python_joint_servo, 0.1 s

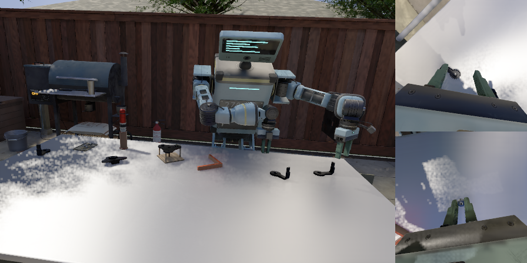R joints 96 -3 -86 93 -112 97 -85, 379 106 57, 1 0 -100, 0 100 0, 16. L joints 104 47 -70 73 78 -97 59, 600 384 135, 0 0 -100, 58 -81 0, 60. Torso joints 390. Base. Camera 1684 -258 522, -96 0 -28, -1 100 5
right.servo_j([1.682, -0.059, -1.492, 1.628, -1.952, 1.685, -1.489])
right.gripper.move(0.016)
left.servo_j([1.822, 0.829, -1.215, 1.281, 1.363, -1.692, 1.032])
left.gripper.move(0.060)
torso.move(0.390)
base.move(0.000, 0.000, 0.000)

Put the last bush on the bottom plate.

right.servo_j([1.695, 0.079, -1.457, 1.771, -1.922, 1.720, -1.493])
right.gripper.move(0.010)
left.servo_j([1.828, 0.830, -1.213, 1.284, 1.364, -1.698, 1.033])
torso.move(0.387)
